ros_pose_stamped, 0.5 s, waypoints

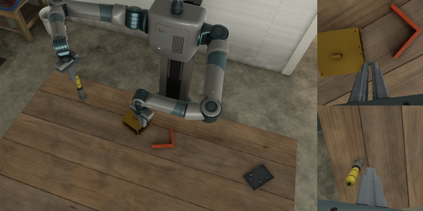R 444 -481 278, 0 0 -100, 95 -30 0, 0. L 522 -28 150, -1 1 -100, 35 94 1, 8. Base. Camera 1239 275 1468, -54 -16 -82, -32 95 2
right_pose: {position: {x: 0.4441, y: -0.4805, z: 0.2780}, orientation: {x: -0.806, y: -0.592, z: -0.001, w: 0.002}}
right_gripper: {position: 0.0000}
left_pose: {position: {x: 0.5222, y: -0.0276, z: 0.1500}, orientation: {x: -0.179, y: -0.984, z: -0.006, w: 0.008}}
left_gripper: {position: 0.0082}
base: {forward: 0.0000, left: 0.0000, turn_left: 0.000}

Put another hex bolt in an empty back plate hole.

right_pose: {position: {x: 0.4439, y: -0.4806, z: 0.2776}, orientation: {x: -0.806, y: -0.592, z: -0.001, w: 0.002}}
right_gripper: {position: 0.0004}
left_pose: {position: {x: 0.5012, y: -0.1573, z: 0.1416}, orientation: {x: -0.183, y: -0.975, z: -0.025, w: 0.127}}
left_gripper: {position: 0.0000}
